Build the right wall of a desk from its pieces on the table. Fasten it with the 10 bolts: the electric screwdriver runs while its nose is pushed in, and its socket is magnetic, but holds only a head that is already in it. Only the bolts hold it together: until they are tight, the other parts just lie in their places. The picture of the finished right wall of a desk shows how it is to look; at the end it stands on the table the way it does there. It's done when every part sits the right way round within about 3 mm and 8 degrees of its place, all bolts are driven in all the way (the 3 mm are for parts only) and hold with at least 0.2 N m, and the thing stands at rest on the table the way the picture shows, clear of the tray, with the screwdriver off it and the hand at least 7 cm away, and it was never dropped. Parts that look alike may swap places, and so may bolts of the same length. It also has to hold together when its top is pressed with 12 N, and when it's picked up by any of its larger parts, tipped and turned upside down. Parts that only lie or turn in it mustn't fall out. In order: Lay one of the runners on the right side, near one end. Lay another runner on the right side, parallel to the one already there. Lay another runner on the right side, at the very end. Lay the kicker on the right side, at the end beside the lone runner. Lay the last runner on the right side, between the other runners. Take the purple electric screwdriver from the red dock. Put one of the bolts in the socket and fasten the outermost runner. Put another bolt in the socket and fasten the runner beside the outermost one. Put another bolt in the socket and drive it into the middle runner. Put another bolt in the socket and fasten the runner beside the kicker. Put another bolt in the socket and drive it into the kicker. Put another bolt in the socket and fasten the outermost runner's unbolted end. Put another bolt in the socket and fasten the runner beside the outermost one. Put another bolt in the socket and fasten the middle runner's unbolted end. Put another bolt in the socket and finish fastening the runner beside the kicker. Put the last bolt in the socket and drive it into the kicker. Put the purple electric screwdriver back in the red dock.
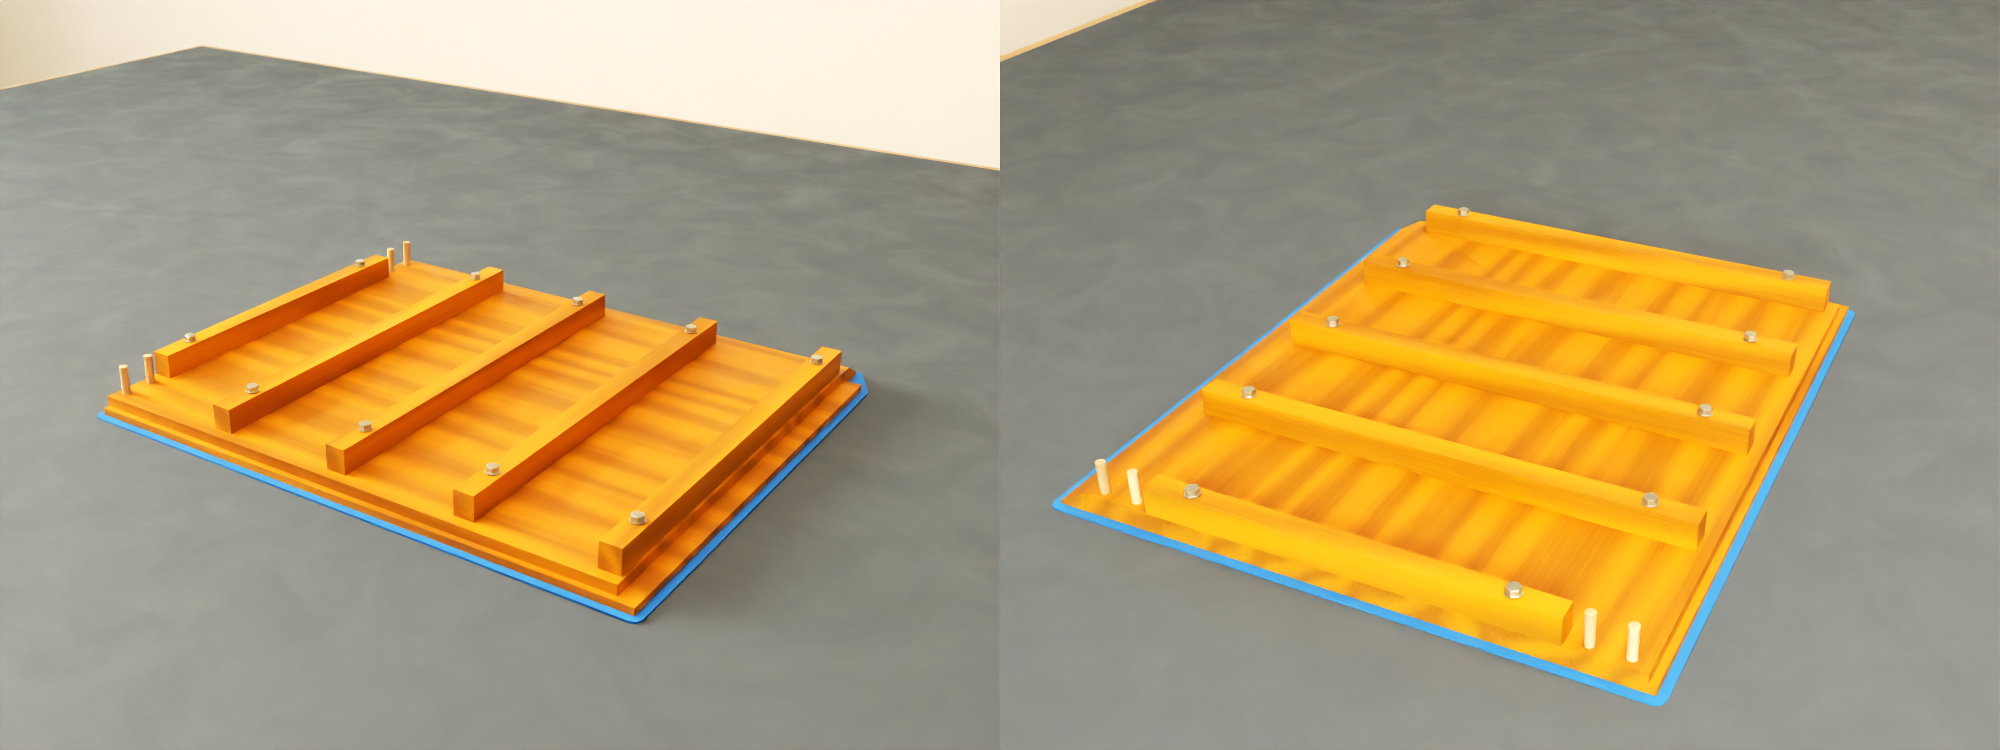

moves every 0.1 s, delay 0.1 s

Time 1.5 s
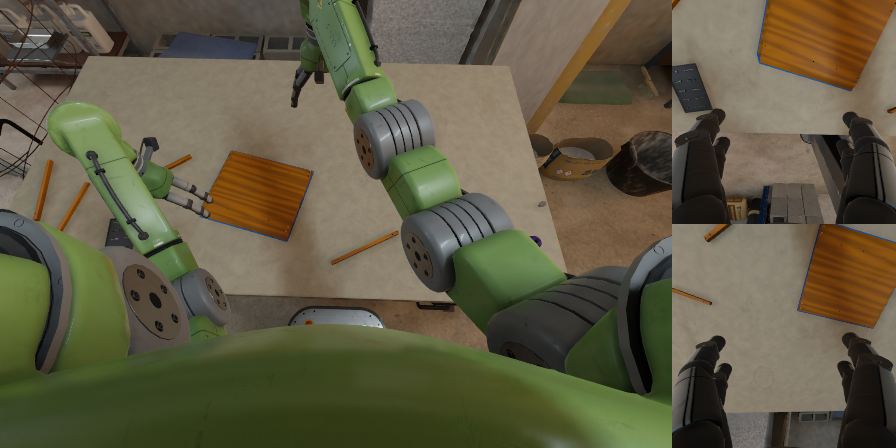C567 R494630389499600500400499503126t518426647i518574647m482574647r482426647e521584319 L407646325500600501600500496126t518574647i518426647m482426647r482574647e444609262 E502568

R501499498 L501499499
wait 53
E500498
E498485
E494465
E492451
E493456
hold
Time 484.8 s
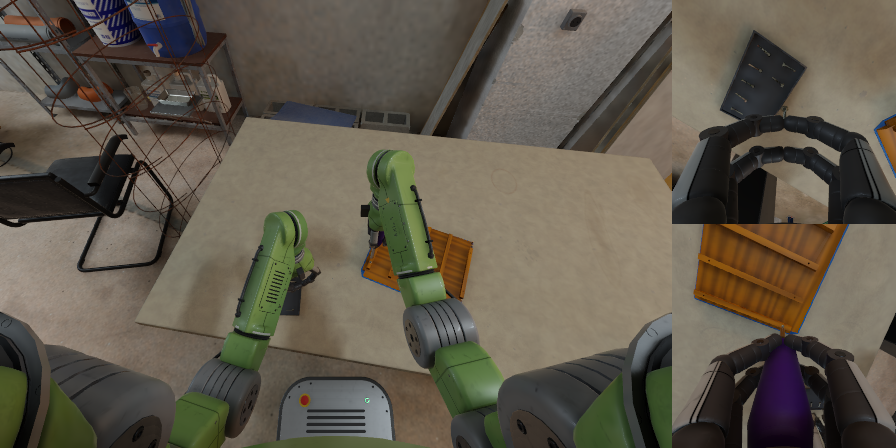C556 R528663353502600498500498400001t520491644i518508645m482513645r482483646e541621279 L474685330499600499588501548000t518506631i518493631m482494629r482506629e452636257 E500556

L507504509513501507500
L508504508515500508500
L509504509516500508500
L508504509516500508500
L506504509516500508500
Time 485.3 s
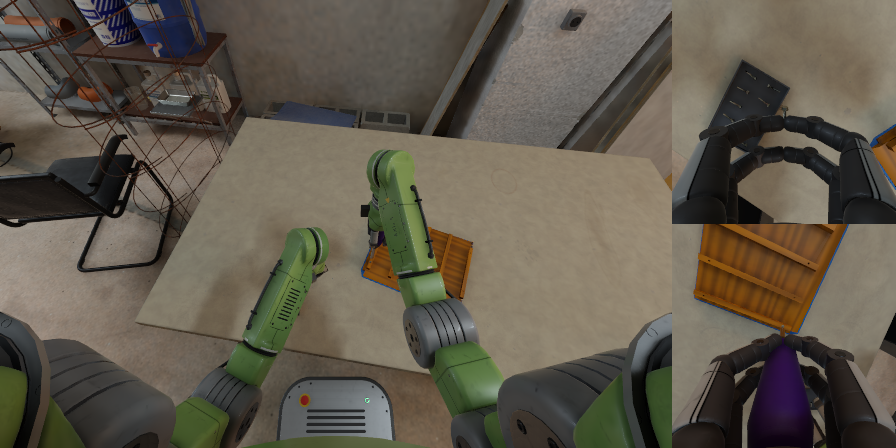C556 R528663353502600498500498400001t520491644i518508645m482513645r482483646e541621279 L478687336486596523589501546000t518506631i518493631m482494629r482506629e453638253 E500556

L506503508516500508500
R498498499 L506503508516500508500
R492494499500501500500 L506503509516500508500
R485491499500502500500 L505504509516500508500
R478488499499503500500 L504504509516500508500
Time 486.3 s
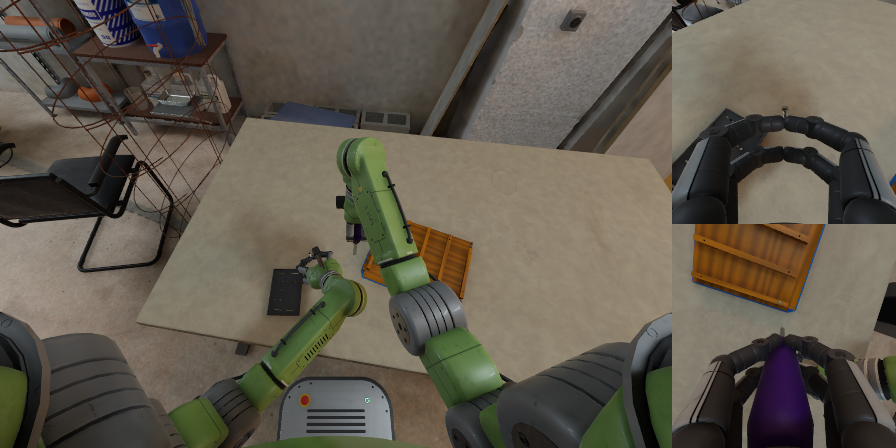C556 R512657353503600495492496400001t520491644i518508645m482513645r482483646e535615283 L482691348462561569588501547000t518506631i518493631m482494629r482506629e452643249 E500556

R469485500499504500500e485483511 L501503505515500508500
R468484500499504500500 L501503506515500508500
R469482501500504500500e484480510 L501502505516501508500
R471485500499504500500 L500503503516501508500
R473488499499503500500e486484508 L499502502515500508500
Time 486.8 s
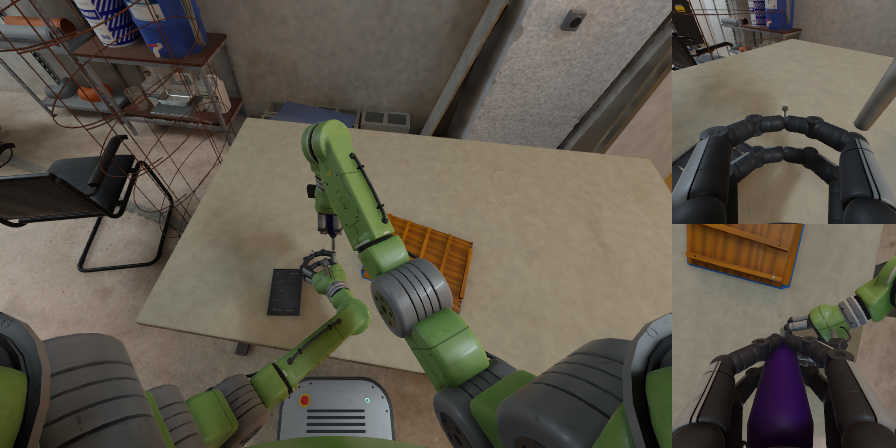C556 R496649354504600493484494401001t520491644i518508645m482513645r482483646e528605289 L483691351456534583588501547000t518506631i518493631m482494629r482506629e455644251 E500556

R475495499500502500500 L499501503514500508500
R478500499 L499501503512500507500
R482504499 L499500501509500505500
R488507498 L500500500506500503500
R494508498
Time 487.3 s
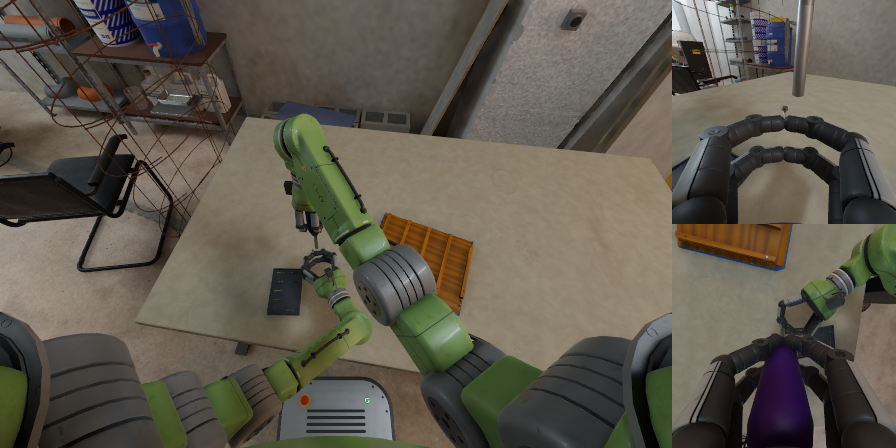C556 R485648354504600492482493402001t520491644i518508645m482513645r482483646e521601292 L482691352453510588588501547000t518506631i518493631m482494629r482506629e460644254 E500556

R498504498 L500499499
R500501498
hold
hold
hold
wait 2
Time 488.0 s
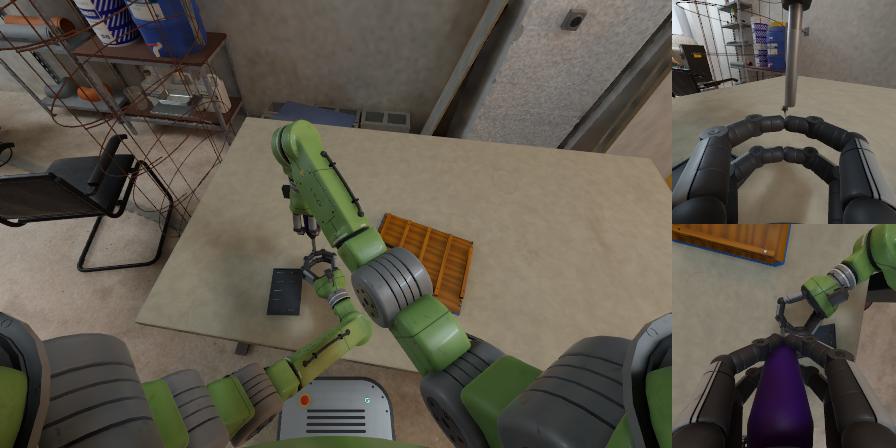C556 R484651354504600493482493402001t520491644i518508645m482513645r482483646e520603292 L482691353453509588588501547000t518506631i518493631m482494629r482506629e461644255 E500556

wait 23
L501499499501501500500
L502499499
L503499498500501500500
L503498498500501500500
L503498499
hold
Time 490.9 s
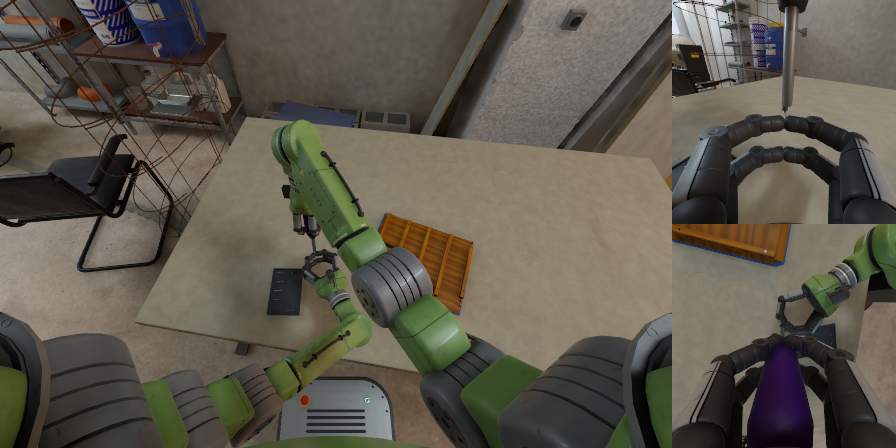C556 R484651354504600493482493402001t520491644i518508645m482513645r482483646e520603292 L483691352454509589589501546000t518506631i518493631m482494629r482506629e460644255 E500556

L500498499
L500498499
L500497499
hold
hold
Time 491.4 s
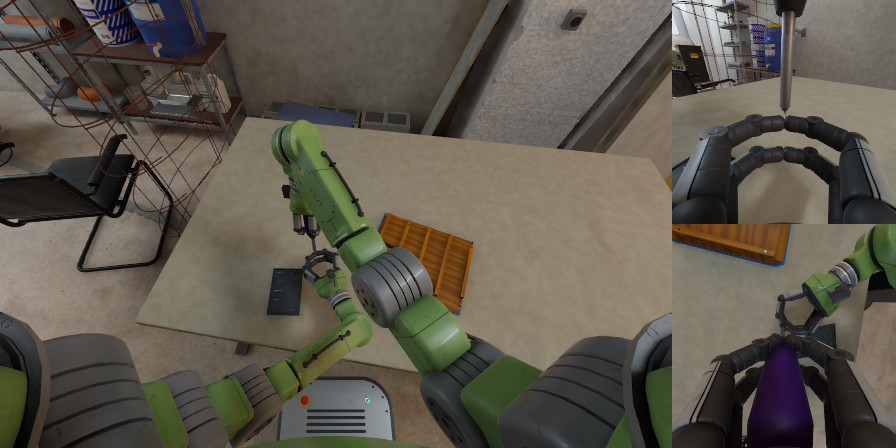C556 R484651354504600493482493402001t520491644i518508645m482513645r482483646e520603292 L484690352455509589589501546000t518506631i518493631m482494629r482506629e460644255 E500556

hold
hold
hold
L500498500
hold
hold
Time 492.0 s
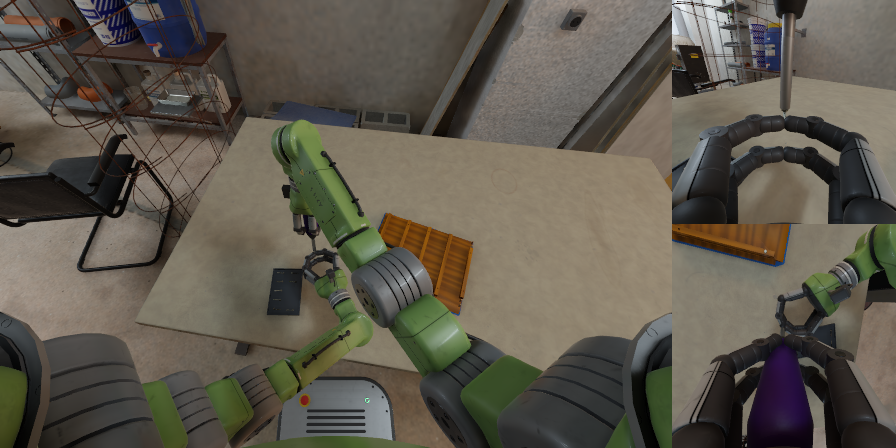C556 R484651354504600493482493402001t520491644i518508645m482513645r482483646e520603292 L484690353454509589589501546000t518506631i518493631m482494629r482506629e460644255 E500556

hold
hold
hold
hold
hold
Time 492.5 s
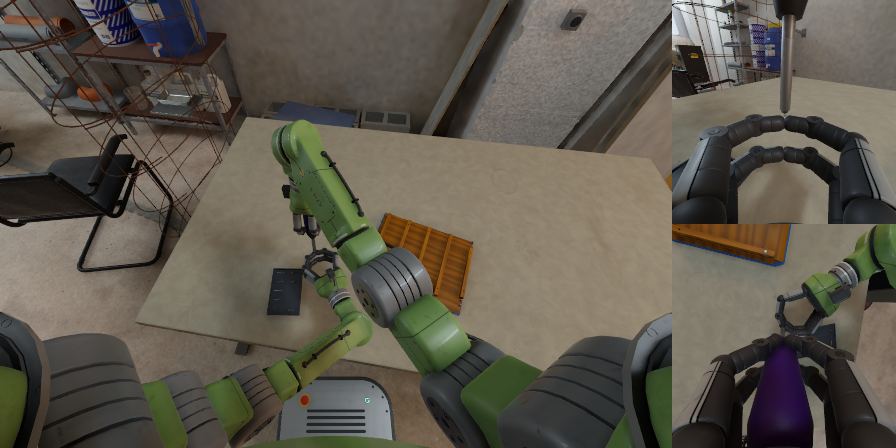C556 R484651354504600493482493402001t520491644i518508645m482513645r482483646e520603292 L484689353454508589589501546000t518506631i518494631m482494629r482506629e460644255 E500556

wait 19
L501500498
hold
L501500498500501500500
hold
L500499498
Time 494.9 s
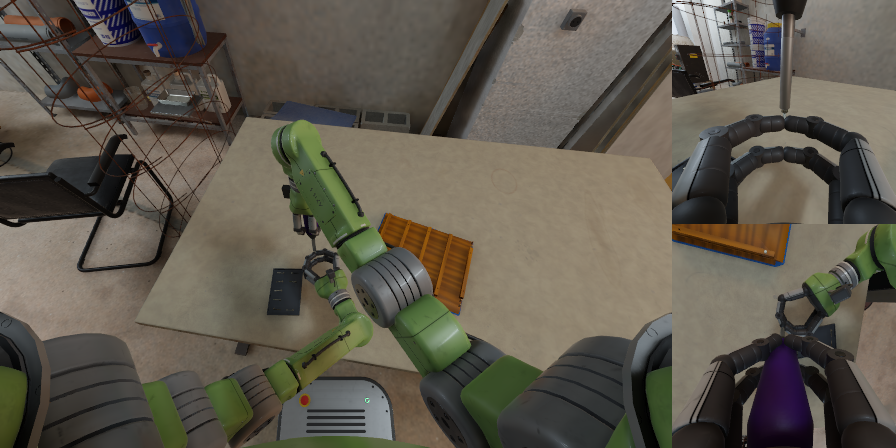C556 R484651354504600493482493402001t520491644i518508645m482513645r482483646e520603292 L484690352455509589589501545000t518506631i518494631m482494629r482506629e460644254 E500556

hold
L500498499
hold
hold
hold
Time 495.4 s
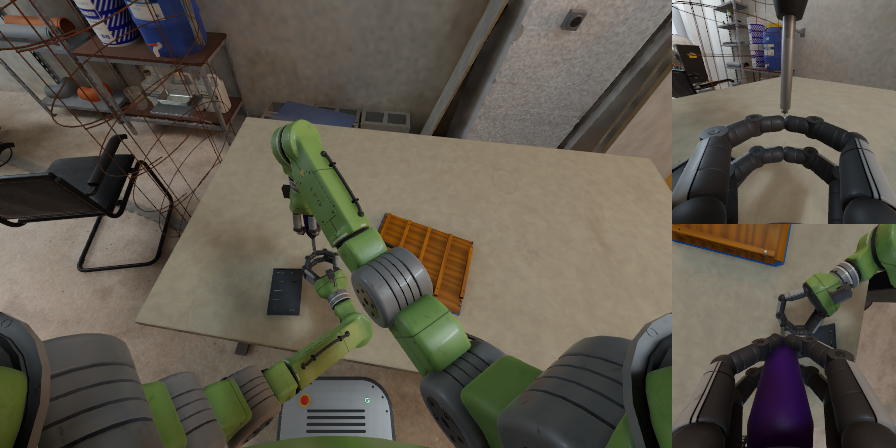C556 R484651354504600493482493402001t520491644i518508645m482513645r482483646e520603292 L484689352455509589589501545000t518506631i518494631m482494629r482506629e459644254 E500556

hold
hold
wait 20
L500500499
L500500499500502500500
L500500500500504500500
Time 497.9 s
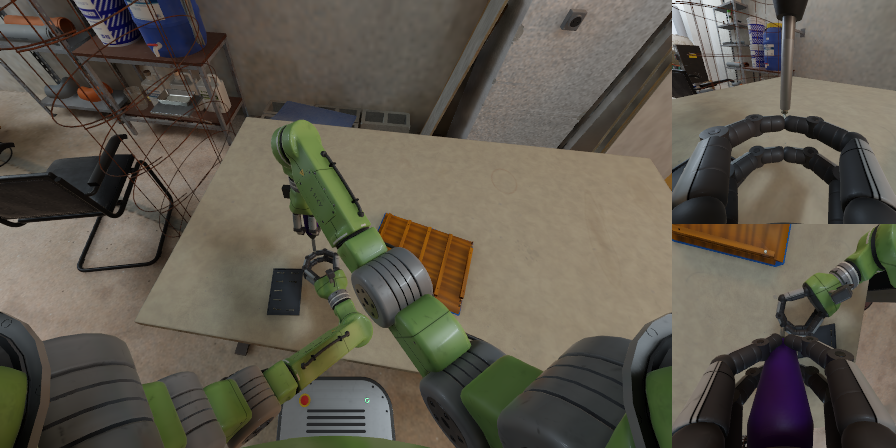C556 R484651354504600493482493402001t520491644i518508645m482513645r482483646e520603292 L484690352455509589589501545000t518506631i518494631m482494629r482506629e460644254 E500556

L500500500500505500500
L499499500
L500497500
hold
L501498499
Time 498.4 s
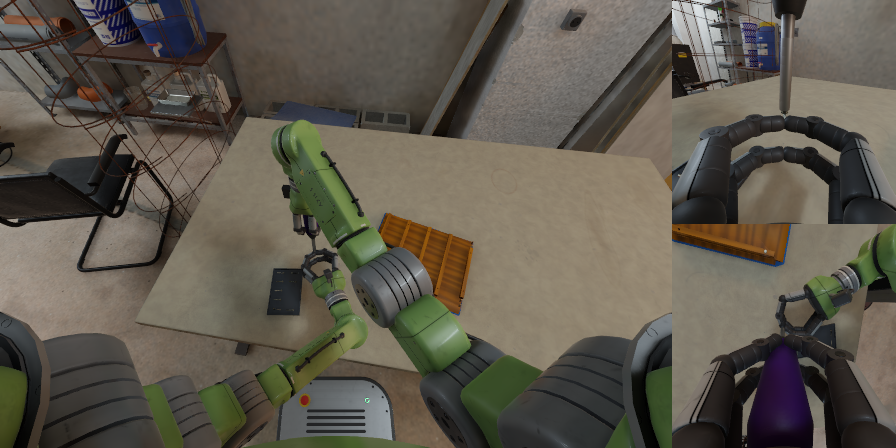C556 R484651354504600493482493402001t520491644i518508645m482513645r482483646e520603292 L484689353460509591592501540000t518506631i518494631m482494629r482506629e457645252 E500556

hold
hold
hold
hold
hold
hold
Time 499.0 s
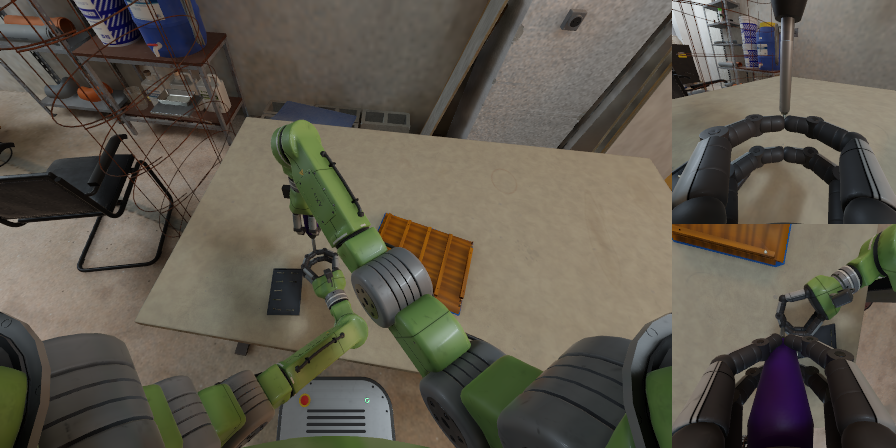C556 R484651354504600493482494402001t520491644i518508645m482513645r482483646e520603292 L484689353460509591592501540000t518506631i518494631m482494629r482506629e457645252 E500556

hold
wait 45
R499496499 L500501498
R499494499 L500503498
R499492499 L500505498
R504492499 L501504499
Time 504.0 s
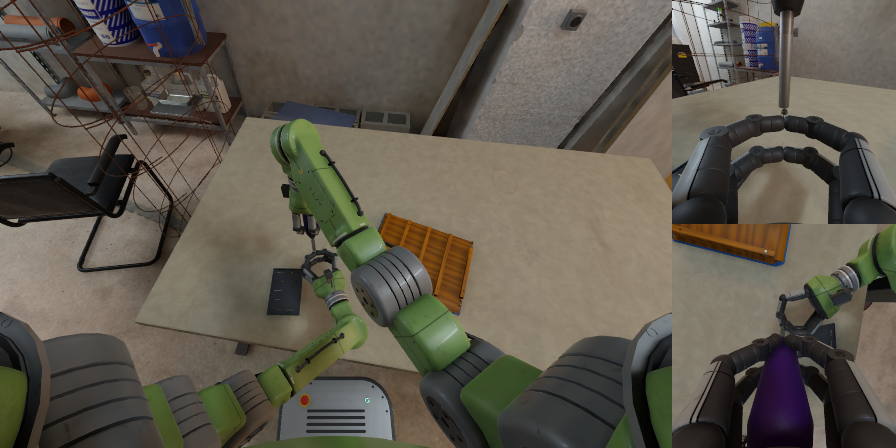C556 R483650354504600493482494402001t520491644i518508645m482513645r482483646e520602292 L484690353460509591592501540000t518506631i518494631m482494629r482506629e457645252 E500556

R518494501500498500500 L501503499
R534496502500497501500 L500500500499500500500
R545497502501496501500 L497498500495500498500
R550497501501496501500 L496496501491500496500
R550497501501496500500 L495496502490500495500
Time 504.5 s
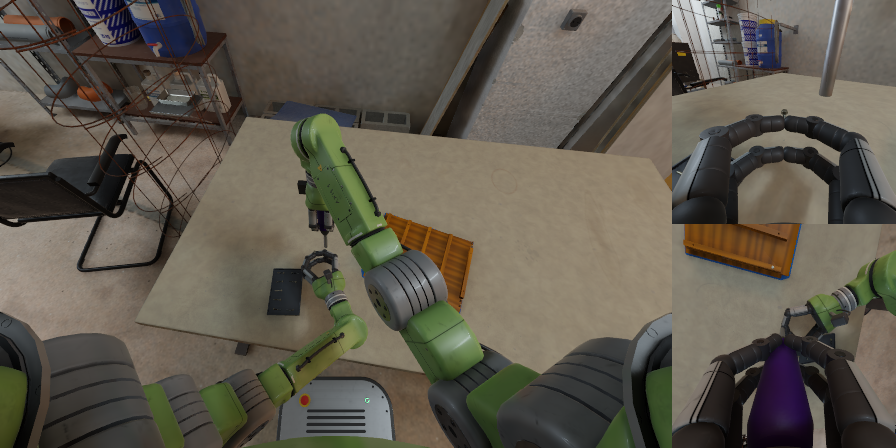C556 R495648355503600494486494401001t520491644i518508645m482513645r482483646e526602290 L483691353460512591592501540000t518506631i518494631m482494629r482506629e457645252 E500556

R549497502501496500500 L493497503490500495500
R548498502501495500500 L493497503490500495500
R548498502501495501500 L493497503490500495500
R547499503501496501500e519497493 L494497502490500495500
R547499504502496500500 L494497502489500496500e497497497
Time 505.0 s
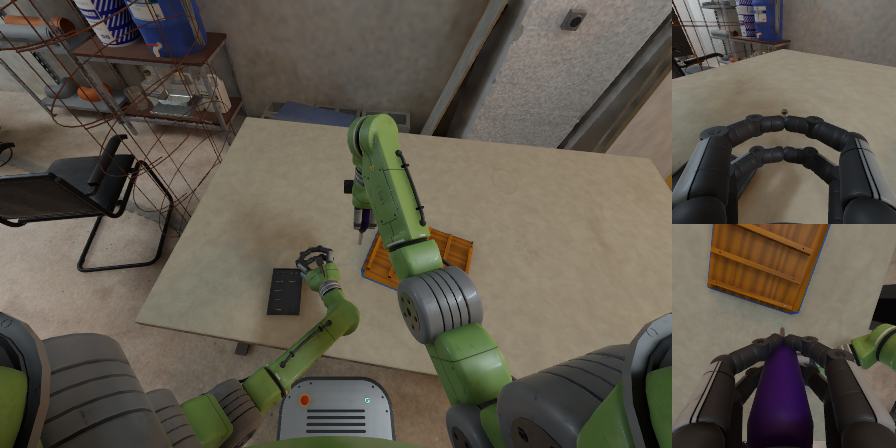C556 R520647357501600496494496400001t520491644i518508645m482513645r482483646e538603285 L480691355462532587592500540000t518506631i518494631m482494629r482506629e452644249 E500556

R544499503502496500500 L493497502489500496500
R537499502501497500500 L492498502489500495500
R523497502 L493496503490499495500
R511498500500499499500 L494497503490499495500
L494497503490500495500
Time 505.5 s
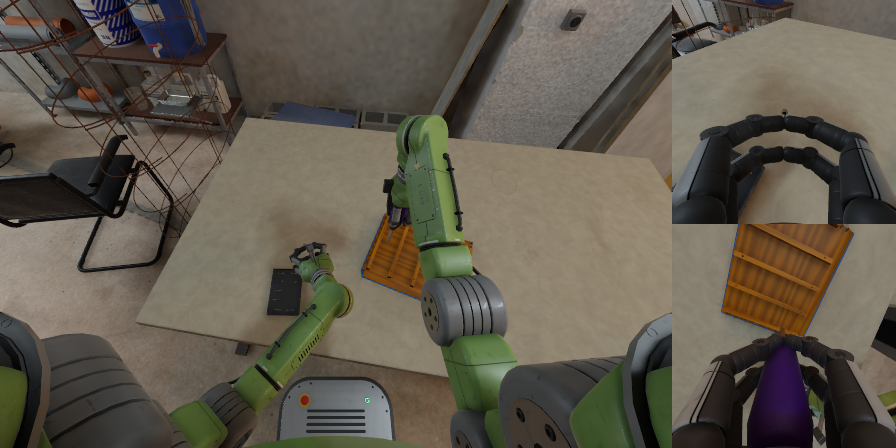C556 R540648359500600498499498400001t520491644i518508645m482513645r482483646e545604283 L476691357465551579592500540000t518506631i518494631m482494629r482506629e450644248 E500556

L493497502490500495500
L493498501490500495500
L494499501489500495500
L496498502489499496500
L496497502489499496500
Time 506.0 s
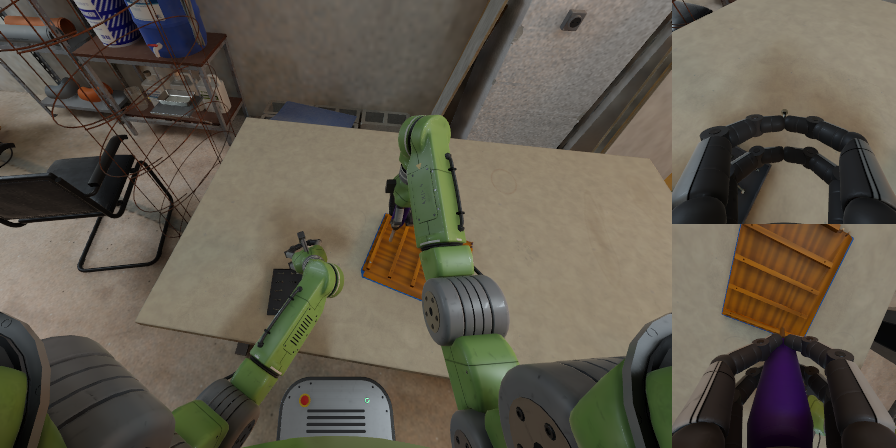C556 R541648359501600498500498400001t520491644i518508645m482513645r482483646e546603283 L473691358470568567592500540000t518506631i518494631m482494629r482506629e451642249 E500556

L497498501490500495500
L497499500490500495500
L497498500490500495500
L498498499489500495500
L499499500489500496500
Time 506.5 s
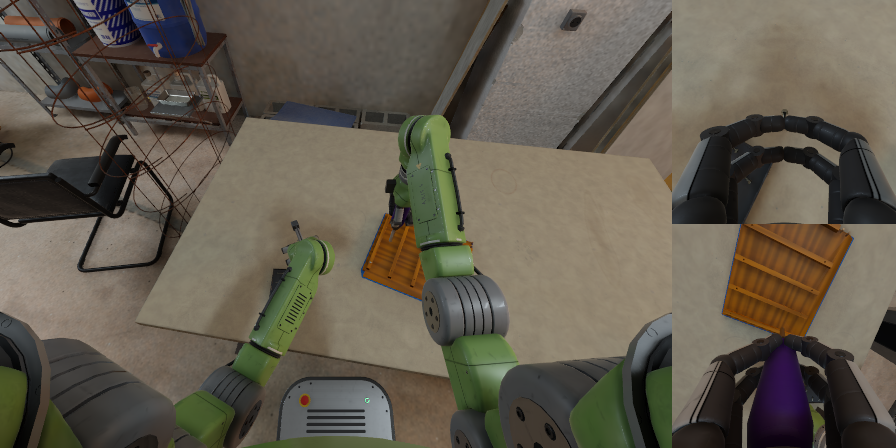C556 R541648359501600498500498400001t520491644i518508645m482513645r482483646e545603283 L472691358476581553591500541000t518506631i518494630m482494629r482506629e453641255 E500556

L500500500489500496500
L502501498489499495500
L503501497490499495500
L506502495490500495500i500504498
L509502494490501496500
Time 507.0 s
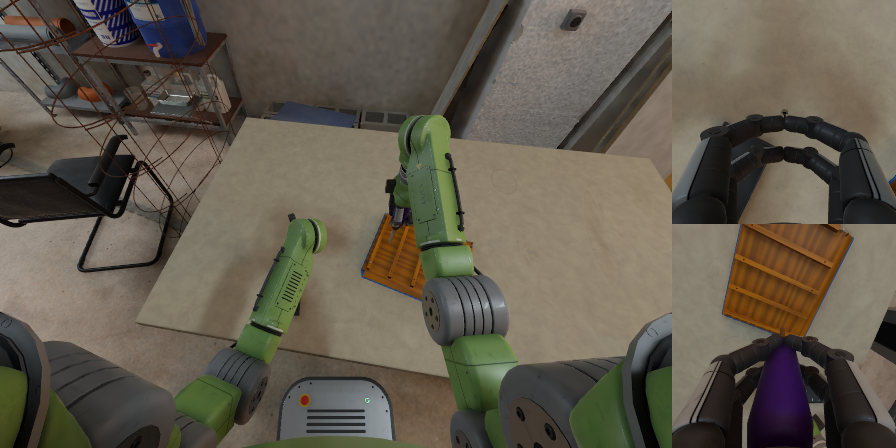C556 R541648358501600498500498400001t520491644i518508645m482513645r482483646e545603283 L473692357483592536591500541000t518506631i518494630m482494629r482506629e455639262 E500556

L512503493489501496500
L513503492489500495500
L513504492489500495500
L512504491489500495500
L511504492490501495500
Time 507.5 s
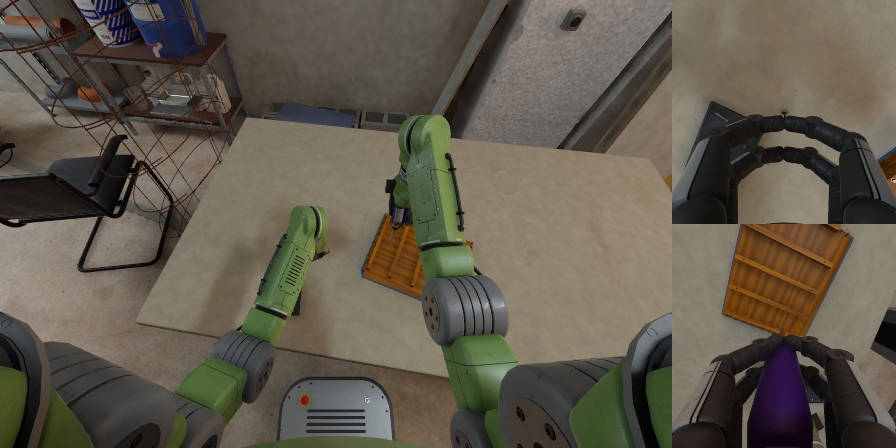C556 R541648358501600498500498400001t520491644i518508645m482513645r482483646e545603283 L479694354491598518591501540000t518506631i518494630m482494629r482506629e458636270 E500556

L511504492490500495500
L512507493490500495500
L511511494490500495500
L508519495493501496500
L504523497496501498500
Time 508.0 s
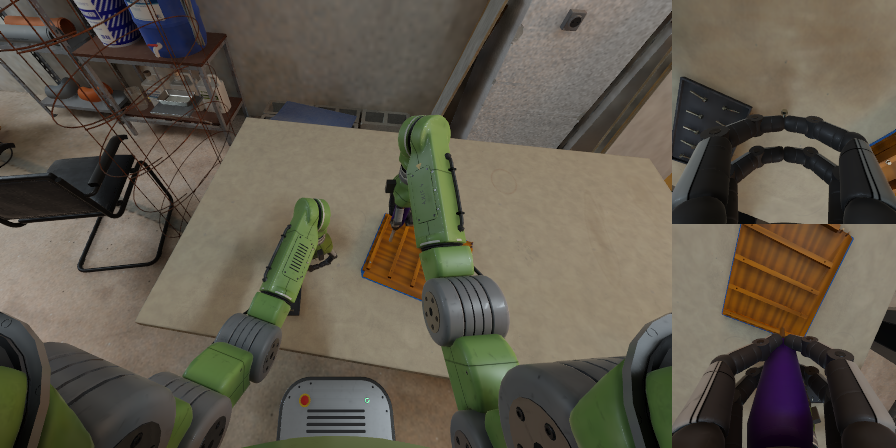C556 R541648358501600498500498400001t520491644i518508645m482513645r482483646e545603283 L485698350500600499592501540000t518506631i518494631m482494629r482506629e460634277 E500556

L501522497498500499500
L501516498
L500509498
hold
hold
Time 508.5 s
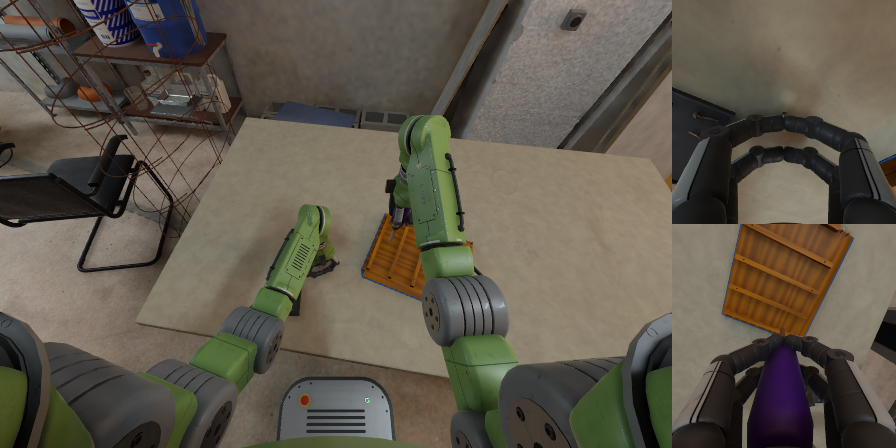C556 R541648358501600498500498400001t520491644i518508645m482513645r482483646e545603283 L487708349502600495592501539000t518506631i518494631m482494629r482506629e461634279 E500556

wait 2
L500499499
hold
L500500499
L499501499t500496497
L499502498
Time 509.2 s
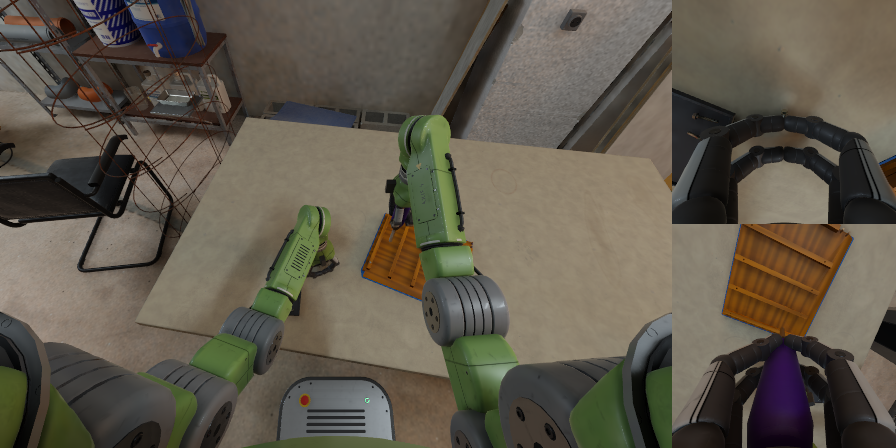C556 R541648358501600498500498400001t520491644i518508645m482513645r482483646e545603283 L487708349502600495592500539000t518506631i518494631m482494629r482506629e460634279 E500556

L499502498
L499502498
L499499499t500497498
hold
hold
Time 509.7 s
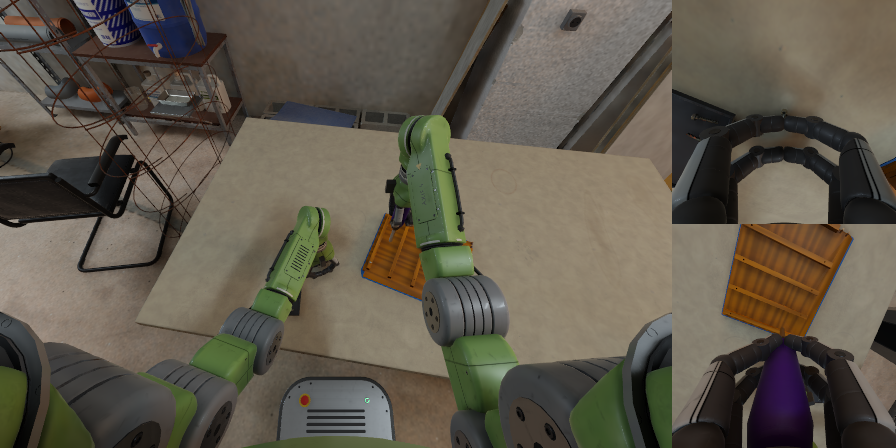C556 R541648358501600498500498400001t520491644i518508645m482513645r482483646e545603283 L487709349502600495592500539000t518506630i518494630m482494629r482506629e460635279 E500556

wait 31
Lt500498498i500503498m500503499r500497499
Lt500499500i500501500m500501500r500499500
L499498499501500500500t500501500i500499500m500499500r500501500
L500496499t500502500i500498500m500499500r500501500
L500492499t500503500i500497500m500498500r500502500
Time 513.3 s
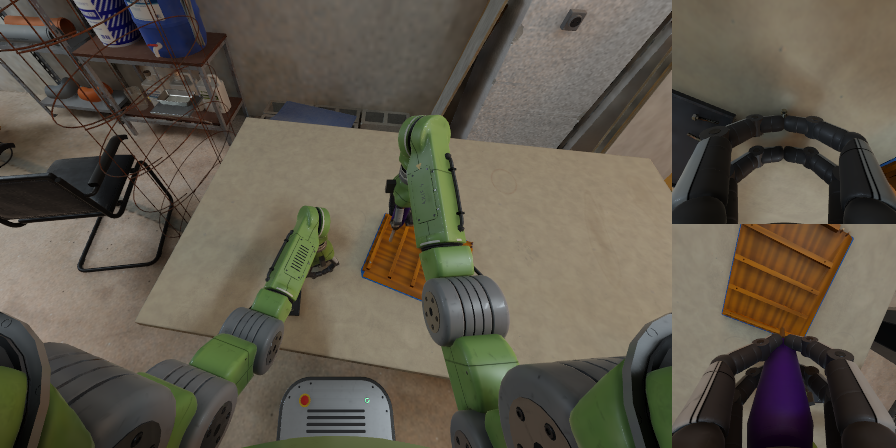C556 R541648358501600498500498400001t520491644i518508645m482513645r482483646e545603283 L487708349502600496592500539000t518506631i518494631m482493630r482507630e460635279 E500556

L501485496501500500500t500507500i500493500m500494500r500506500
L502483493502500501500
L502488492502500501500
L502495494502500501500t500502500m500498501r500502501
Lm500499501r500501501
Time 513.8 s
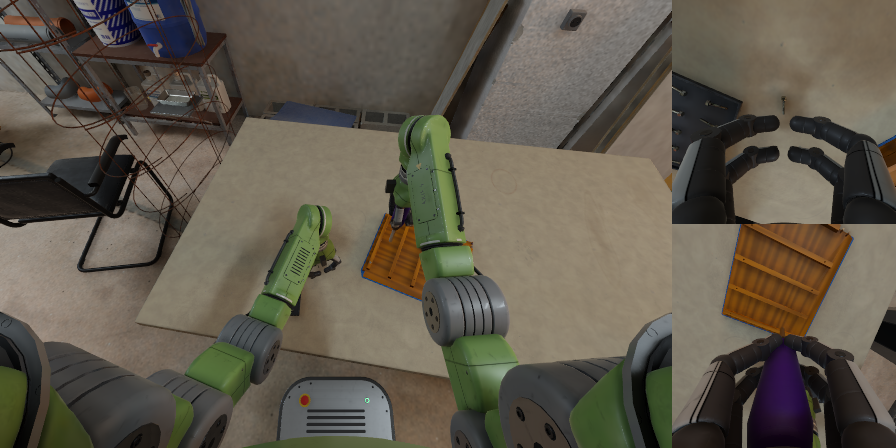C556 R541648358501600498500498400001t520491644i518508645m482513645r482483646e545603283 L487702347501600498592500539010t518513630i518487631m482487630r482513630e460635275 E500556

hold
L500500499
hold
hold
hold
